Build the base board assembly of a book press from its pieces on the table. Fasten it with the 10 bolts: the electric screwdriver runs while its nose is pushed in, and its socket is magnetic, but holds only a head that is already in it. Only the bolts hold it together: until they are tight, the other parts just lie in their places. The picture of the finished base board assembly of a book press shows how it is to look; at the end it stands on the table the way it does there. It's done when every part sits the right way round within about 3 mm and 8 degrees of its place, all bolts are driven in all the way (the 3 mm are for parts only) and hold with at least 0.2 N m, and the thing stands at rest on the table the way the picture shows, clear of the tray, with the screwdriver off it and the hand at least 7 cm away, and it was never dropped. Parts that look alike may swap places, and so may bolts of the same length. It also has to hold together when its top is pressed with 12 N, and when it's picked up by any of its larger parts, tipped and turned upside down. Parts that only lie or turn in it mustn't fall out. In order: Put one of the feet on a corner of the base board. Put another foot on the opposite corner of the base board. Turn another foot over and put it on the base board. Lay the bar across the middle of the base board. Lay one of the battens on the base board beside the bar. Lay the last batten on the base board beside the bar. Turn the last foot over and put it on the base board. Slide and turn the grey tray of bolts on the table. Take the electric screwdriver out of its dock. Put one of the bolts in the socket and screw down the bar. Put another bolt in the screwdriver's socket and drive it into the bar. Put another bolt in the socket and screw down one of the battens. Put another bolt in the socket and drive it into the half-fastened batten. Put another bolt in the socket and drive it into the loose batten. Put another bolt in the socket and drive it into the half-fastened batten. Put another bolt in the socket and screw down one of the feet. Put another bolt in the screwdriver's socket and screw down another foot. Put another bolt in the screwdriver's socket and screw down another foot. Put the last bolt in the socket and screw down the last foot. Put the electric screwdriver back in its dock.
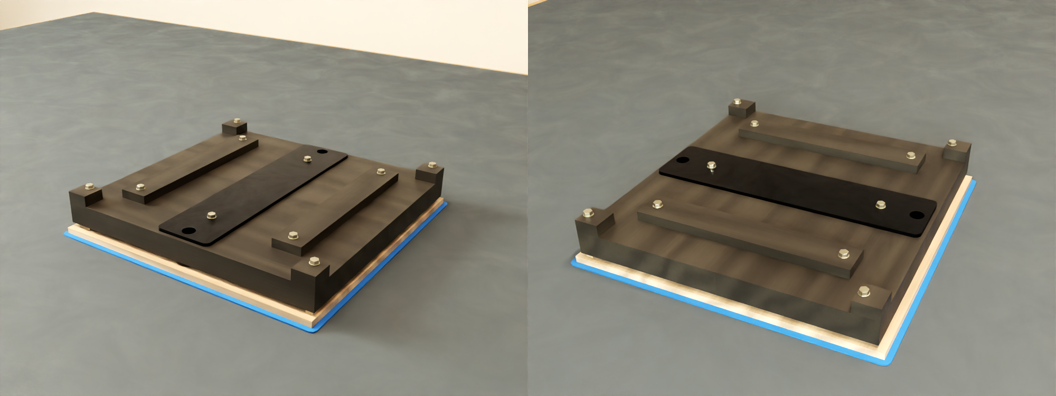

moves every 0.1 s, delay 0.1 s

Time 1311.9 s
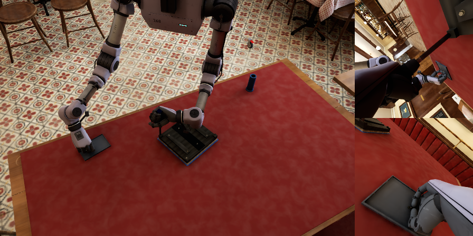C550 R385802447499600499558500418000t516538608i522555609m505544574r489540566l473537560e411726528 L464758453416505445554490416000t534436603i521461566m505462567r489467562l474469559e543736531

Rt500503500i500496500 Li498494493m503492489r502492492l500490489
Rt500503500 Li498494493m503492490r502492492l500490489
Rt501503498i500496497 Li498494493m503492490r502492493l500490489
R501502502t502510493i499489492m500500497r500500497l500500498 Li498494493m503492489r502491493l500490489
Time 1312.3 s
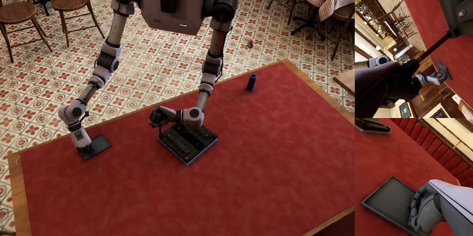C550 R385802447499600499558500418000t515540608i521552610m505544574r489540566l473537560e411726528 L464758453416505445554490416000t534436603i521461566m505462567r489467562l474469559e543736531

Rt503517489i499483487 Li498494493m503492489r502491493l500490489
Rm500500497r500500497l500500497 Li498494492m503492489r502491493l500490489
Rt504514492i499486490m500500497r500500497 Li498494492m503492489r502491493l500490489
R500501501t504511494i499489492m500500497r500500497l500500498 Li498494493m503492490r502491493l500490489
